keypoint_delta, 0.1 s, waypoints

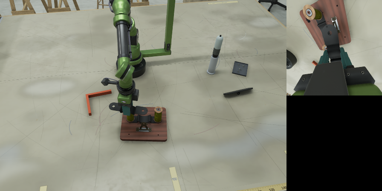R -65 756 659, 0 99 10, -18 10 -98, 39. Camera 1652, 0 72 70, 100 0 0

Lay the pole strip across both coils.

R539499520499501492504499511
